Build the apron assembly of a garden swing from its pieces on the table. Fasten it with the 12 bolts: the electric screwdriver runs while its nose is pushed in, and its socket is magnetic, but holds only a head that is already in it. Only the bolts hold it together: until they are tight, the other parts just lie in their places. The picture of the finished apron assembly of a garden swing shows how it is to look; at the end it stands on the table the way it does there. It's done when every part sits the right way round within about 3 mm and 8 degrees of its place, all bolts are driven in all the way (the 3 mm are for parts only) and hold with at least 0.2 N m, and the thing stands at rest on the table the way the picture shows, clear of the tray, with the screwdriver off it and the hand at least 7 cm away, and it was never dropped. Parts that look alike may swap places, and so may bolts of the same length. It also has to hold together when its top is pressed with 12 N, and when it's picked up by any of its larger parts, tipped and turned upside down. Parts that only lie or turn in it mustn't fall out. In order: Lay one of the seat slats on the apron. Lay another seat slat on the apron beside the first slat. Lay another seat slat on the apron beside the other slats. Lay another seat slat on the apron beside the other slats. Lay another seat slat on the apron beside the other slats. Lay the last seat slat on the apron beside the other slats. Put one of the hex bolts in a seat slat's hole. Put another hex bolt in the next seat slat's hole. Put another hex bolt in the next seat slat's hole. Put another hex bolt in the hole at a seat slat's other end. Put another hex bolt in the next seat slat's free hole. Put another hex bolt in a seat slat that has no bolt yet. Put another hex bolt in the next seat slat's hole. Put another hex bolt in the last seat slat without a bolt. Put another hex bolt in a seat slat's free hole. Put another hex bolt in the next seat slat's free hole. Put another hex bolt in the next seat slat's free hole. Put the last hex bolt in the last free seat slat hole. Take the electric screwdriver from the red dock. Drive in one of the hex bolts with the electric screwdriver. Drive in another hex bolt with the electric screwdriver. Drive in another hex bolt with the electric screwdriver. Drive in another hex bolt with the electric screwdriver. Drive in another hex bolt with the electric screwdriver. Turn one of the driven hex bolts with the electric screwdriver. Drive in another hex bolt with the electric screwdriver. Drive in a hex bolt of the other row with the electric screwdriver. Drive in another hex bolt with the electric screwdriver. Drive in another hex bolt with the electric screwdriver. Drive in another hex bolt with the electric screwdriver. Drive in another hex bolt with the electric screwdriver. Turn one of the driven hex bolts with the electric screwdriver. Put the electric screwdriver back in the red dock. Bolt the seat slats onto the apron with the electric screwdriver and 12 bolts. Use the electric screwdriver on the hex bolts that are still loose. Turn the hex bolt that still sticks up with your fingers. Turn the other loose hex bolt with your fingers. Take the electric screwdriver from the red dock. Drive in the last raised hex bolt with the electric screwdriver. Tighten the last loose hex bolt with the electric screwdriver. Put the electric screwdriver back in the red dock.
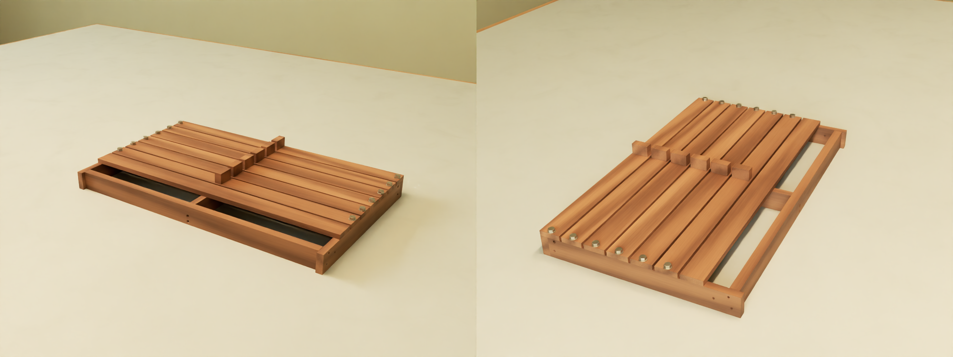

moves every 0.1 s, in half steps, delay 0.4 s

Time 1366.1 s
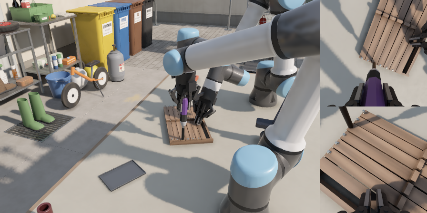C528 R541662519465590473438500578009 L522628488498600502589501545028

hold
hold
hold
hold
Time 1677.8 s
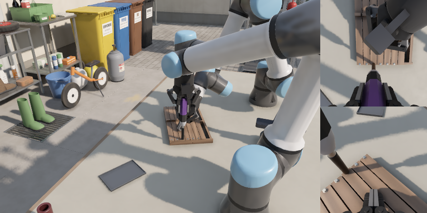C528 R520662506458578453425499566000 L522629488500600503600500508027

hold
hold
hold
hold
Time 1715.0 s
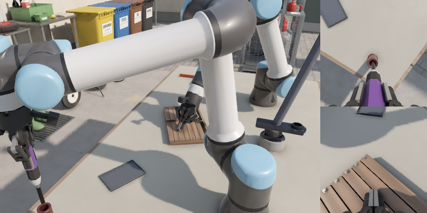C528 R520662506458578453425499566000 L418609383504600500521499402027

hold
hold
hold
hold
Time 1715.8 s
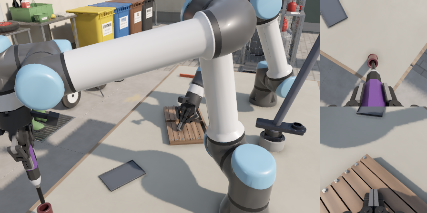C528 R520662506458578453425499566000 L418609383504600500521499402027

hold
hold
hold
hold
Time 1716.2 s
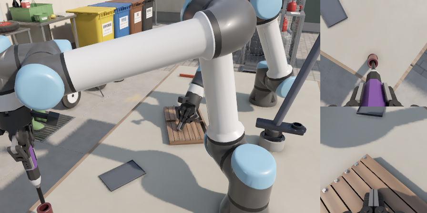C528 R520662506458578453425499566000 L418609383504600500521499402027

hold
hold
hold
hold
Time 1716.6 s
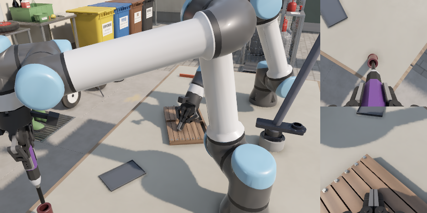C528 R520662506458578453425499566000 L418609383504600500521499402027

hold
hold
hold
hold
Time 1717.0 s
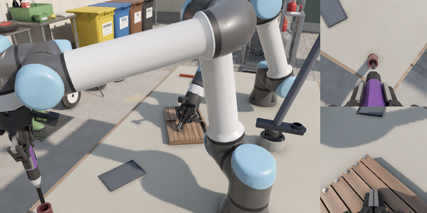C528 R520662506458578453425499566000 L418609383504600500521499402027

hold
hold
hold
hold
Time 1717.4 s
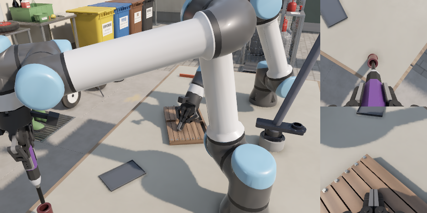C528 R520662506458578453425499566000 L418609383504600500521499402027

hold
hold
hold
hold
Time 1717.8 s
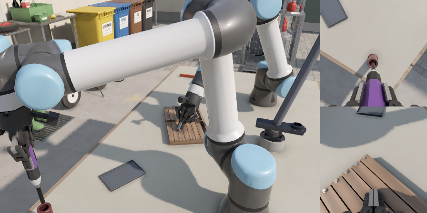C528 R520662506458578453425499566000 L418609383504600500521499402027

hold
hold
hold
hold
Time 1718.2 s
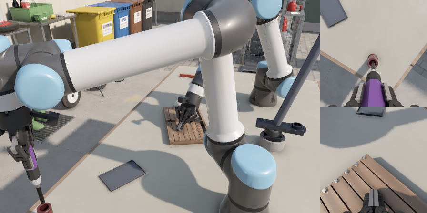C528 R520662506458578453425499566000 L418609383504600500521499402027

hold
hold
hold
hold
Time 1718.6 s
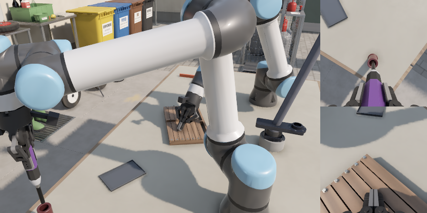C528 R520662506458578453425499566000 L418609383504600500521499402027

hold
hold
hold
hold
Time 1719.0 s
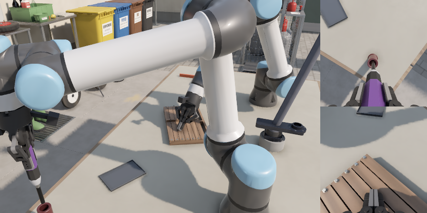C528 R520662506458578453425499566000 L418609383504600500521499402027

hold
hold
hold
hold
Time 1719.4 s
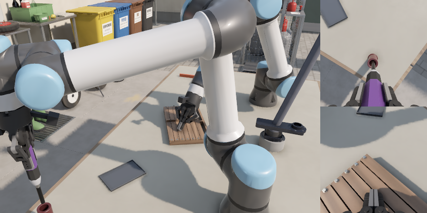C528 R520662506458578453425499566000 L418609383504600500521499402027

hold
hold
hold
L500504500
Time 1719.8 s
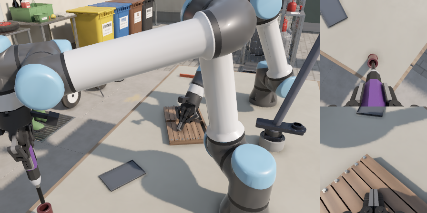C528 R520662506458578453425499566000 L418609383504600500521499402027

L497512504
L496528505503498501500
L497544504
L500556500500500500500
